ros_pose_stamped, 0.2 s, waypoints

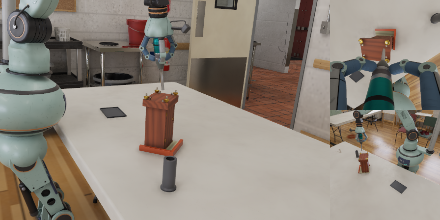R 335 -402 334, 17 11 -98, -97 -17 -19, 28, tips 0 -25 132, 14 8 130, -23 8 132. Base. Camera -193 -1315 494, 50 82 -29, 86 -51 6
pose: {position: {x: 0.3349, y: -0.4020, z: 0.3343}, orientation: {x: -0.764, y: 0.637, z: -0.030, w: 0.099}}
gripper: {position: 0.0284}
thumb: {thumb_x: 0.0000, thumb_y: -0.0254, thumb_z: 0.1324}
index: {index_x: 0.0142, index_y: 0.0082, index_z: 0.1302}
middle: {middle_x: -0.0235, middle_y: 0.0080, middle_z: 0.1318}
base: {forward: 0.0000, left: 0.0000, turn_left: 0.000}

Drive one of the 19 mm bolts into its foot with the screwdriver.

pose: {position: {x: 0.3440, y: -0.3950, z: 0.3380}, orientation: {x: -0.767, y: 0.641, z: -0.007, w: 0.042}}
gripper: {position: 0.0133}
thumb: {thumb_x: 0.0000, thumb_y: -0.0151, thumb_z: 0.1269}
index: {index_x: 0.0082, index_y: 0.0062, index_z: 0.1273}
middle: {middle_x: -0.0068, middle_y: -0.0041, middle_z: 0.1202}
